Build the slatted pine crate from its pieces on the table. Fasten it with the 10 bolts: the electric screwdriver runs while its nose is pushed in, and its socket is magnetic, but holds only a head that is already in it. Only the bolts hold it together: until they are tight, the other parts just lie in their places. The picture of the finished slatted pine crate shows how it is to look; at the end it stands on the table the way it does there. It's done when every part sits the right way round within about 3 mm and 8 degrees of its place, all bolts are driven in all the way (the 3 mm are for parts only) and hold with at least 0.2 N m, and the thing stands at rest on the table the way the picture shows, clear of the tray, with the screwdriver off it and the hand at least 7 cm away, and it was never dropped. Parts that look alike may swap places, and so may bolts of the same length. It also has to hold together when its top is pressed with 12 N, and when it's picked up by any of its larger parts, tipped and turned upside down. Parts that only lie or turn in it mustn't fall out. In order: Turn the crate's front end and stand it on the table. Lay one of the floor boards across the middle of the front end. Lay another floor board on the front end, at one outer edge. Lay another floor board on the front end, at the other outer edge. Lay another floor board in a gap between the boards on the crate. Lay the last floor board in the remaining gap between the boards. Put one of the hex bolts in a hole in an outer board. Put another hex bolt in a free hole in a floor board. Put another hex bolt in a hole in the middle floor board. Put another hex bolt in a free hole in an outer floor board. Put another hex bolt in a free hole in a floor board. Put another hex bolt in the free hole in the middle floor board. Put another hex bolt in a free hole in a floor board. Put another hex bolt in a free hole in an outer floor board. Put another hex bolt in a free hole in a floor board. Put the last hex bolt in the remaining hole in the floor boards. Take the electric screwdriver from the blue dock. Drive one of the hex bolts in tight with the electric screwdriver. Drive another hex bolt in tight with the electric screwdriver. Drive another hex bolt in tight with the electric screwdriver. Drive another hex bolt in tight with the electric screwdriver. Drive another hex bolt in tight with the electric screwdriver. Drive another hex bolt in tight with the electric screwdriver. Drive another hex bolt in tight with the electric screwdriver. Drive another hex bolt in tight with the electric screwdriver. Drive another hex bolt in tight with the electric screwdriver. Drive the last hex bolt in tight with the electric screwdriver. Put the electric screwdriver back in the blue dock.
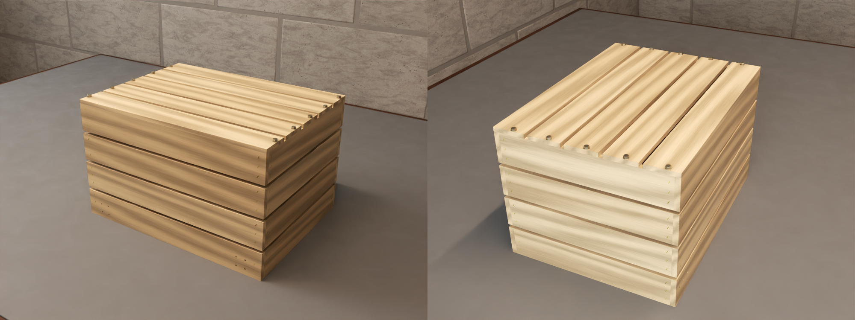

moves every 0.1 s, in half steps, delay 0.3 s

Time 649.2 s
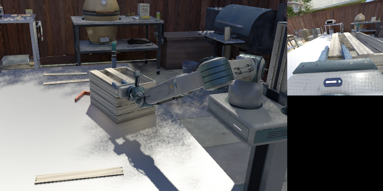C522 R472615574442501582582500558042e562569475

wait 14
R497500502
R494502505
R492506506500502500500
R494508502
R497508500
R498510501
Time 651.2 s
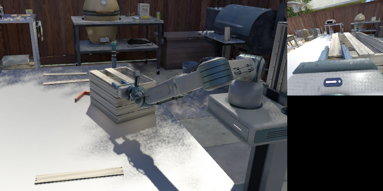C522 R471615574443500582582500557042e562570476

hold
hold
hold
hold
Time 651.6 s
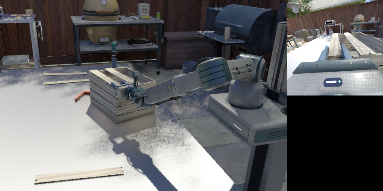C522 R470615575443500582582501557042e561570476

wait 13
R499508498
R500504497498498497500
R500502497
hold
hold
hold
hold
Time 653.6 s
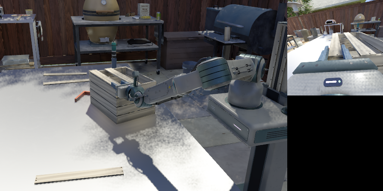C522 R470615575443501582582500557042e561570476

hold
hold
hold
hold
hold
hold
hold
hold
hold
hold
hold
hold
hold
R502502499
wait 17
R500502500499502498514
R500502500499502498510
R500500500500500500500
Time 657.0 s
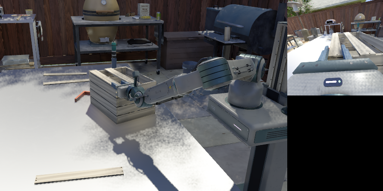C522 R471615574443501582582501557042e561570476

R501492502
R501480502499502498540
R501474504492508496540
R500474510484516492540
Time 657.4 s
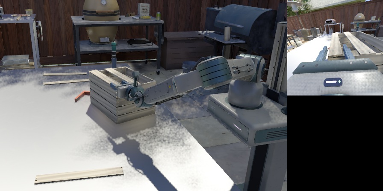C522 R471615574443501582582500557052e561569476

R497478515476526488525
R496480521469536486500
R495484524463540488500
R491490524458540492500
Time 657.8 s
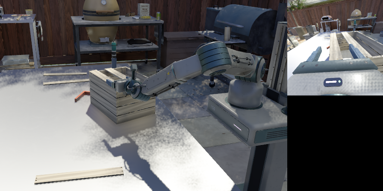C522 R471610575450510586587501550107e560558480

R489496526455538497500
R486500528456538501500
R486504528457538503500
R485508524456538506500
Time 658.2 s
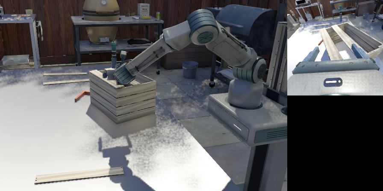C522 R469608580478539589597505522110e552536502

R485508524456538508500
R484506522456540508500
R483508523456538508500
R480508523457538510500
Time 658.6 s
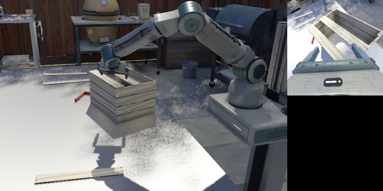C522 R466609585499566575599511491110e545531522

R480508523458538512500
R479510521457538513500
R479510521460538513500
R480508520465536514500
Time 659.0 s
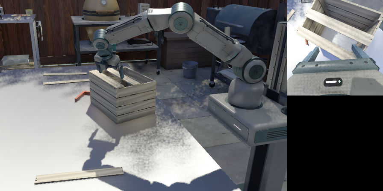C522 R463610589511584553592511463110e538533540

R482506516470530513500
R487504513474524512500
R488504511481520512500
R489502508487516510500
